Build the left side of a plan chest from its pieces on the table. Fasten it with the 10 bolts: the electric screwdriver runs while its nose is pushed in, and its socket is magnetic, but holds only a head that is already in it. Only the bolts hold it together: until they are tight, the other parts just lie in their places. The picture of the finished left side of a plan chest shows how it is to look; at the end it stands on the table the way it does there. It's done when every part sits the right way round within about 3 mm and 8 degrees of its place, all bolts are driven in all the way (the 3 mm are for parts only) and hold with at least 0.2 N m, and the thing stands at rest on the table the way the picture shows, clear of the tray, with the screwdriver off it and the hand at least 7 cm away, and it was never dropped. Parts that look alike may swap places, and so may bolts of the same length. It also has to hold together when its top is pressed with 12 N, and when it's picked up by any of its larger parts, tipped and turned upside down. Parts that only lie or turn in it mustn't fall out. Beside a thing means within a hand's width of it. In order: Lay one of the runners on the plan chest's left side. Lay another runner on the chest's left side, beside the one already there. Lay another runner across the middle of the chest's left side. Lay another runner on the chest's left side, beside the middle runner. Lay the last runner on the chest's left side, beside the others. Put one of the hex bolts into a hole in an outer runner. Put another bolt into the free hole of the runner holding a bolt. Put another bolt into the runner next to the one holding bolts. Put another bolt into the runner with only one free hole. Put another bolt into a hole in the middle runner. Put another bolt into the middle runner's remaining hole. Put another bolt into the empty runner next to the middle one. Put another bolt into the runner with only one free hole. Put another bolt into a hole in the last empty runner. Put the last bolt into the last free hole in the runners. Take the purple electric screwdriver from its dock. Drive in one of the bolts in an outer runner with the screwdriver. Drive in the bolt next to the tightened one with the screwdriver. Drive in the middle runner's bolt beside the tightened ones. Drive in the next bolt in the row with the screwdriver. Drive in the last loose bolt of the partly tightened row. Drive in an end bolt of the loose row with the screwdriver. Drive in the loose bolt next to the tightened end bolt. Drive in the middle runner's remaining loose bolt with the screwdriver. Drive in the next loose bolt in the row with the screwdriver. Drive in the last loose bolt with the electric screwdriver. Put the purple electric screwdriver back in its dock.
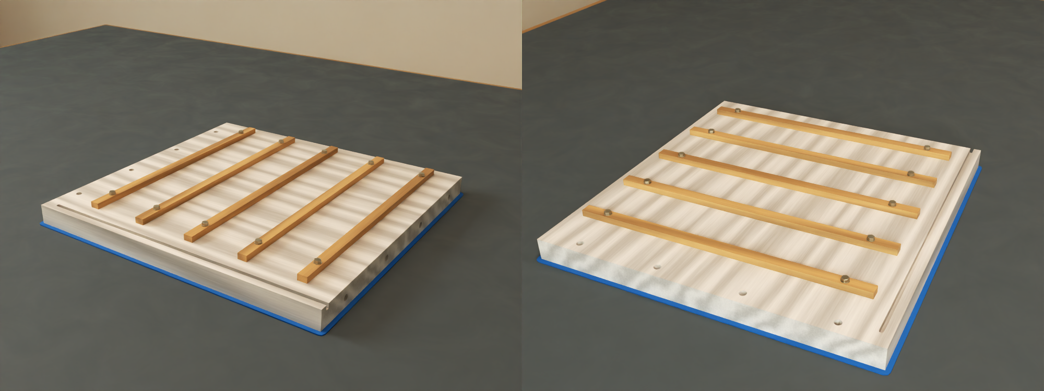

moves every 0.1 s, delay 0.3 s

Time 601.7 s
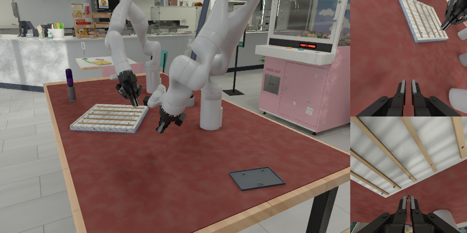C521 R456599551536588469568498573006e436467622 L490600472473578556535454581011e550478458

R500511514501499501500 L532504482500479482500
R500508505 L533503481499479482500
R499504500 L533505481499479482500
L532505481499479482500
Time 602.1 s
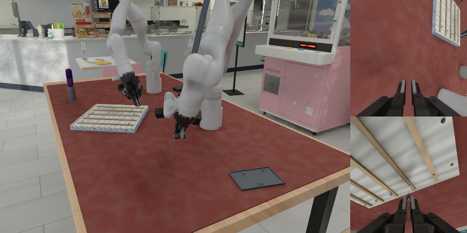C521 R457604563537589474563497577006e433467624 L503602464479585549495449586011e548473462

L533506482499478483500
R500501500 L533506484498478483500
L532505483497478484500
L532504482497477484500
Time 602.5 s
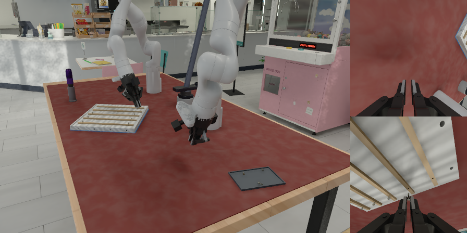C521 R457605563537589474563496577006e433467623 L516605456486589544460454579011e546472464

L533503481496477484500
L532504482496477485500
L532504482495476486500
L532506483495477486500
